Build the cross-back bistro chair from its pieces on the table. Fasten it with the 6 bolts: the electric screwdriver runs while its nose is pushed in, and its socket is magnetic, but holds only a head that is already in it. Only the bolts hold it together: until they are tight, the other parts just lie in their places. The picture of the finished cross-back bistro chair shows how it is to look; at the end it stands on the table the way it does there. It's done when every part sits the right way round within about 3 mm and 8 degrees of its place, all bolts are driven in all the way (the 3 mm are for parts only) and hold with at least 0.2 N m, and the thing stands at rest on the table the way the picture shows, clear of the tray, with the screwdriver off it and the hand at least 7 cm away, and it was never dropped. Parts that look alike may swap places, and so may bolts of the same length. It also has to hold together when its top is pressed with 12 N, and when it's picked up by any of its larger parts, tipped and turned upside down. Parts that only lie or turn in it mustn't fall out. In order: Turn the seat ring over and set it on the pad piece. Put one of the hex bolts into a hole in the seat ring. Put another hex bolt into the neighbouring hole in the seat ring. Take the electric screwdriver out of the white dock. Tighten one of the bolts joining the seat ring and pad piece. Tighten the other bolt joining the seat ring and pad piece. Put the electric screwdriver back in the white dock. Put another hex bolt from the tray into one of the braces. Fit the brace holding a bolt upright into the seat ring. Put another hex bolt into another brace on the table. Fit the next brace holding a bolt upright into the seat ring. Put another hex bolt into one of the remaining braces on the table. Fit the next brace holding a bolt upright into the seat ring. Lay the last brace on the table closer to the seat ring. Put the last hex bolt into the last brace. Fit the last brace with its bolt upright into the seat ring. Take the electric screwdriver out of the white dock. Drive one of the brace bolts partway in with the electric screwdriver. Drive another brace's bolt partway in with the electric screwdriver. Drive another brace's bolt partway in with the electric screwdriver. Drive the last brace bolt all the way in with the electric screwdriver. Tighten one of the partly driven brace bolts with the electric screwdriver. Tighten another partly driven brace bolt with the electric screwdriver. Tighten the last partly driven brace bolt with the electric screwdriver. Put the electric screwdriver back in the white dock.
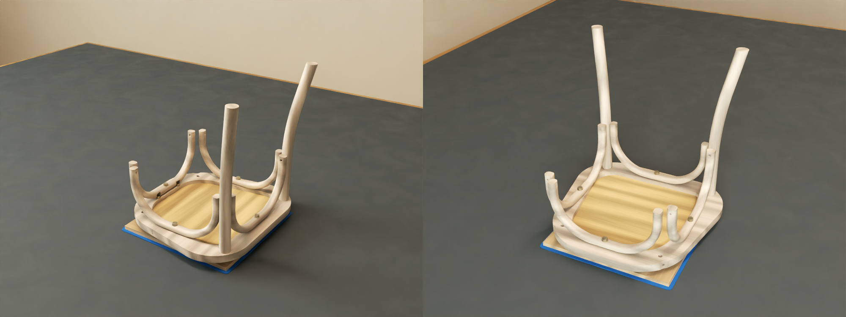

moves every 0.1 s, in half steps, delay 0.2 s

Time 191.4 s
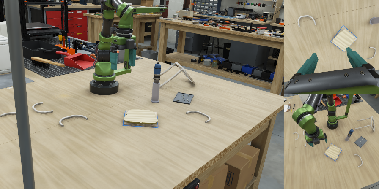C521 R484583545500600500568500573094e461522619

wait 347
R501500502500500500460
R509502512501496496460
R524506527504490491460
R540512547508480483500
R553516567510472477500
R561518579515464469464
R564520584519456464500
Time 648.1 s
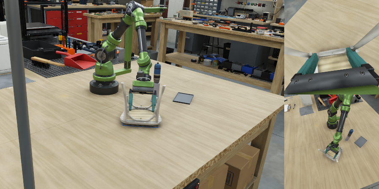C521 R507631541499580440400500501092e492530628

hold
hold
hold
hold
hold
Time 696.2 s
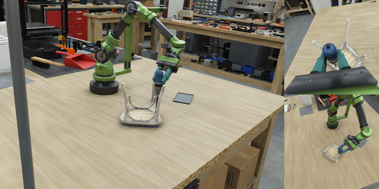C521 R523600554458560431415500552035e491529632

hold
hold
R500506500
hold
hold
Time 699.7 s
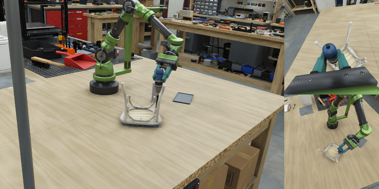C521 R524597554463560429411500546035e487526633

R500476500
R500484500
R500492500
hold
R500498500
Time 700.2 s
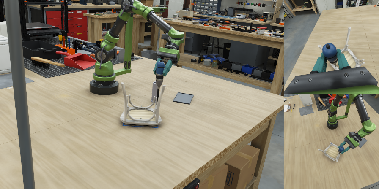C521 R524590554463560429411500546035e485525634

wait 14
R495498497500502500500
R487496489500504500500
R473496476500510500500
R457500464500520500500
R446504454500528500500
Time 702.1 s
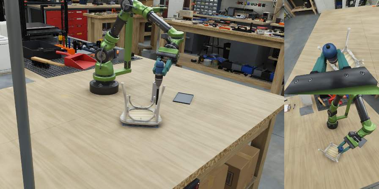C521 R522589553462560429412500547035e485525633

R437506451498532501500
R440508452498530501500
R450512460500524500500
R468516471500516500500
R483522484498508501500
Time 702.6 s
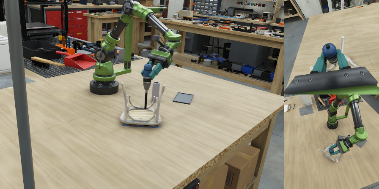C521 R508591541446559441426500568035e488529626

R495522495
R498512501500500500500
hold
hold
hold
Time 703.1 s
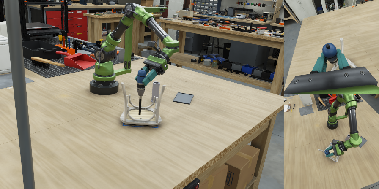C521 R503596537441559445432500573035e490531623

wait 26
R502502501
R505506503
R507508502
R507508502
R507508502
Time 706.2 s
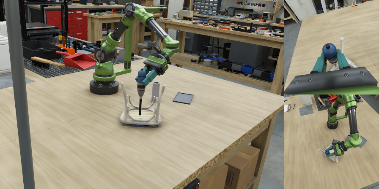C521 R503597537441560445432500573035e491531623

R505508505
R505506503
hold
hold
hold
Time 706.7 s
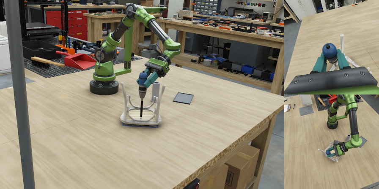C521 R505599538441559445432500573035e492532622

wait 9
R498498501
hold
hold
hold
hold
hold
hold
hold
hold
R500500500
R500504500
R498508501
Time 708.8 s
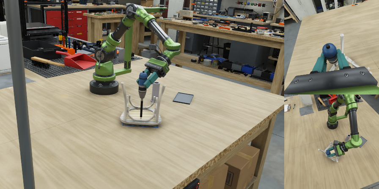C521 R505599538441560445432500573035e492532622

hold
hold
hold
hold
hold
